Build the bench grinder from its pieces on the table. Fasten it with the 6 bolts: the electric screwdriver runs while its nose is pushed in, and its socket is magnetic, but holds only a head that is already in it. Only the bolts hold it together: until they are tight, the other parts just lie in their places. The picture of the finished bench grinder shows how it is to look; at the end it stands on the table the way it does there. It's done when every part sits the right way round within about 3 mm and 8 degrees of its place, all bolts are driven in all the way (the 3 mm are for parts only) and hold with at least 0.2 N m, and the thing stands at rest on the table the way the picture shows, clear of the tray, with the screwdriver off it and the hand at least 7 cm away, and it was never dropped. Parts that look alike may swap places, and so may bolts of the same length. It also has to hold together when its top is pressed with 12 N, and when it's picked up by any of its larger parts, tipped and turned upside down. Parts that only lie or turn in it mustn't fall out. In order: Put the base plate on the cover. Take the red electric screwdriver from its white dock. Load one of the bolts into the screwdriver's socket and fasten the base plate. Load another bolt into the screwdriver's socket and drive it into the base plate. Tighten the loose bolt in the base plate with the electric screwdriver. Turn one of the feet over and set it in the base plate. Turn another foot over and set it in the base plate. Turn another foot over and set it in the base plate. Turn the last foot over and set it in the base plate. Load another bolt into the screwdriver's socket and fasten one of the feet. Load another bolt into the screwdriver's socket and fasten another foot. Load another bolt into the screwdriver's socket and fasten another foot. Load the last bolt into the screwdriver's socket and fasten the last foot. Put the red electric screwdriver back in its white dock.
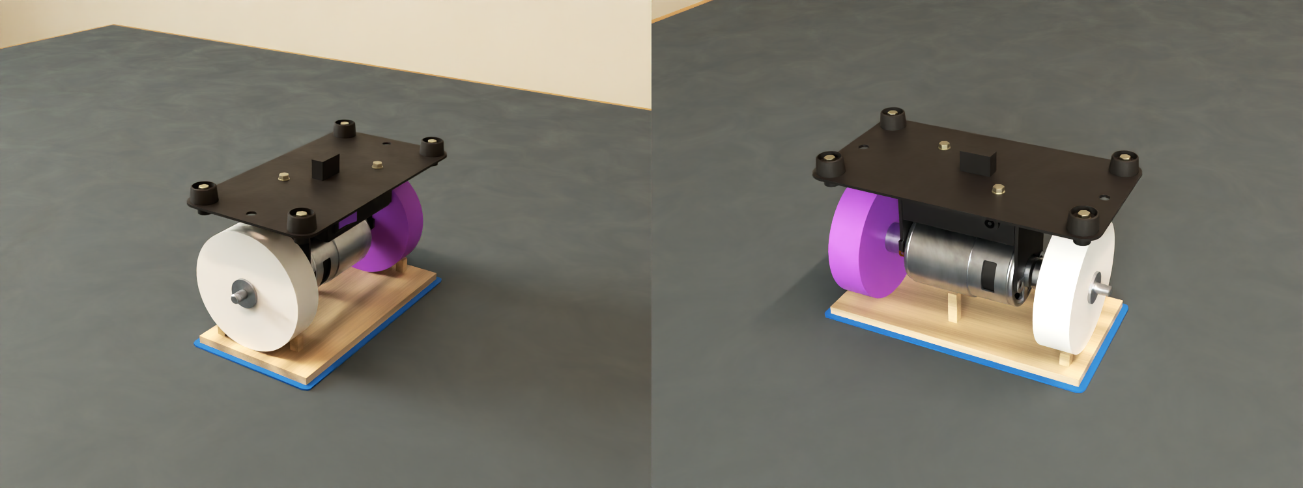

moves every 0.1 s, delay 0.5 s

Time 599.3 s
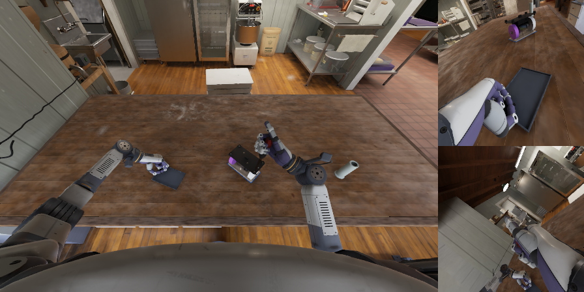C552 R527594327402481490493484599000t567595580i522539573m505532559r489530556l472539569e577632230 L423674342517593468414499449000t519461604i519446605m506457567r490460560l479461554e389606272 E500552

Lt499500501i500499502
Li500500501m500500501l500500501
Lt499498500i500501501m500500499r499500499l500500499
Li500502500m500500497r499500497l500500498
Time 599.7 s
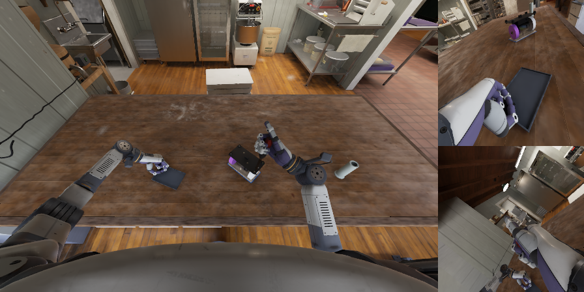C552 R527594327402481490493484599000t567595580i522539573m505532559r489530556l472539569e577632230 L423674342517593468414499449000t519461604i520446605m506456566r490459559l479460553e389606272 E500552

hold
L500505499t499497499m500500497r500499497l500499498
Lm500500497l501499498
Lr500499498
